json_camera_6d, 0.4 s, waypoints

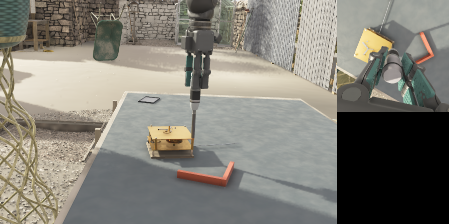R 82 -90 1086, -4 96 26, 37 26 -89, 30. Camera 428, 5 -96 -26
{"arm": {"position": [0.082, -0.090, 1.086], "rotation": [0.927, -0.061, 0.370, 0.373, 0.257, -0.892], "gripper": 0.030}}

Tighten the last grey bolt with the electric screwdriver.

{"arm": {"position": [0.083, -0.086, 1.088], "rotation": [0.928, -0.062, 0.368, 0.371, 0.259, -0.892], "gripper": 0.010}}
